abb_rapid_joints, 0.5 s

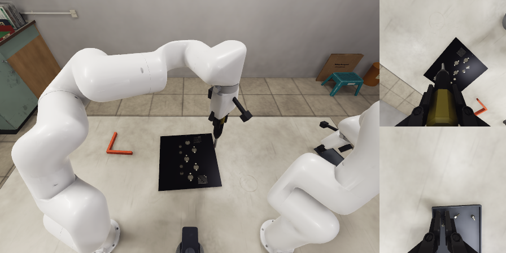R joints -48 25 4 121 22 29 -81, 454 -678 36, 22 7 -97, 31 -95 0, 8. L joints 26 17 33 86 -9 80 104, 390 -112 310, 0 -1 -100, -71 71 -1, 33. Camera -82 0 806, 66 0 -75, 0 -100 0
T_ROB_R: MoveAbsJ [-48.0,24.7,3.9,121.2,21.7,29.5,-81.0], vmax, fine, tool0;
T_ROB_R: g_MoveTo 8.0;
T_ROB_L: MoveAbsJ [25.6,16.5,33.1,85.6,-8.9,80.2,104.2], vmax, fine, tool0;
T_ROB_L: g_MoveTo 32.9;

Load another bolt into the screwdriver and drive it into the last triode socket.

T_ROB_R: MoveAbsJ [-48.0,25.3,4.0,120.8,21.8,29.2,-81.1], vmax, fine, tool0;
T_ROB_R: g_MoveTo 9.0;
T_ROB_L: MoveAbsJ [25.7,16.5,33.1,85.4,-8.9,80.4,104.2], vmax, fine, tool0;
T_ROB_L: g_MoveTo 0.1;
